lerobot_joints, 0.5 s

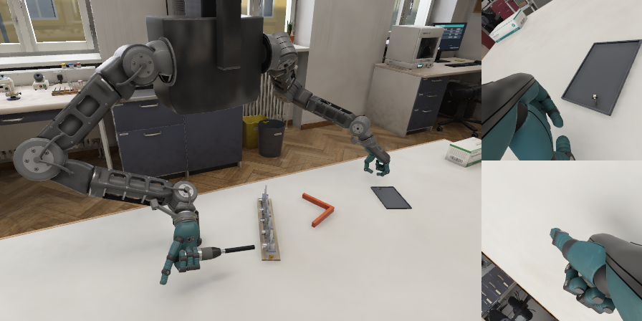R joints 8 59 -71 123 -40 -81 -83, 392 -295 122, 96 -21 17, 12 -22 -97, 0, tips 64 96 80, 22 33 65, 5 30 59, -11 30 62. L joints -46 36 35 99 51 -38 0, 277 627 30, 0 0 -100, -93 -38 0, 7, tips 17 -29 106, 19 -58 107, 6 -44 71, -10 -41 63. Torso joints 415. Base. Camera 881 -494 685, -73 51 -46, 57 82 1
{"right_j1.pos": 7.6, "right_j2.pos": 59.0, "right_j3.pos": -71.4, "right_j4.pos": 123.3, "right_j5.pos": -40.0, "right_j6.pos": -80.6, "right_j7.pos": -83.1, "right_grip.pos": 0, "right_thumb_x.pos": 64.2, "right_thumb_y.pos": 95.9, "right_thumb_z.pos": 79.7, "right_index_x.pos": 21.8, "right_index_y.pos": 32.8, "right_index_z.pos": 64.6, "right_middle_x.pos": 5.2, "right_middle_y.pos": 29.8, "right_middle_z.pos": 58.8, "right_ring_x.pos": -11.0, "right_ring_y.pos": 29.6, "right_ring_z.pos": 61.8, "left_j1.pos": -45.9, "left_j2.pos": 35.6, "left_j3.pos": 35.4, "left_j4.pos": 99.2, "left_j5.pos": 50.9, "left_j6.pos": -38.4, "left_j7.pos": -0.4, "left_grip.pos": 7, "left_thumb_x.pos": 17.1, "left_thumb_y.pos": -28.7, "left_thumb_z.pos": 105.6, "left_index_x.pos": 18.5, "left_index_y.pos": -57.8, "left_index_z.pos": 107.5, "left_middle_x.pos": 6.2, "left_middle_y.pos": -43.9, "left_middle_z.pos": 71.4, "left_ring_x.pos": -9.8, "left_ring_y.pos": -40.7, "left_ring_z.pos": 63.4, "t1.pos": 414.8, "forward.pos": 0.0, "left.pos": 0.0, "turn_left.pos": 0.0}

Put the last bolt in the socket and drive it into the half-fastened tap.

{"right_j1.pos": 7.6, "right_j2.pos": 59.1, "right_j3.pos": -71.3, "right_j4.pos": 123.5, "right_j5.pos": -39.6, "right_j6.pos": -80.4, "right_j7.pos": -83.0, "right_grip.pos": 0, "right_thumb_x.pos": 63.1, "right_thumb_y.pos": 96.4, "right_thumb_z.pos": 79.7, "right_index_x.pos": 21.5, "right_index_y.pos": 36.0, "right_index_z.pos": 61.8, "right_middle_x.pos": 4.7, "right_middle_y.pos": 34.6, "right_middle_z.pos": 57.1, "right_ring_x.pos": -11.2, "right_ring_y.pos": 32.6, "right_ring_z.pos": 55.7, "left_j1.pos": -29.1, "left_j2.pos": 17.9, "left_j3.pos": 33.9, "left_j4.pos": 106.0, "left_j5.pos": 9.6, "left_j6.pos": -57.0, "left_j7.pos": 34.1, "left_grip.pos": 7, "left_thumb_x.pos": 17.1, "left_thumb_y.pos": -28.7, "left_thumb_z.pos": 105.6, "left_index_x.pos": 18.4, "left_index_y.pos": -57.7, "left_index_z.pos": 107.2, "left_middle_x.pos": 6.2, "left_middle_y.pos": -43.9, "left_middle_z.pos": 71.3, "left_ring_x.pos": -9.8, "left_ring_y.pos": -40.8, "left_ring_z.pos": 63.3, "t1.pos": 414.9, "forward.pos": 0.2, "left.pos": 0.1, "turn_left.pos": 0.0}
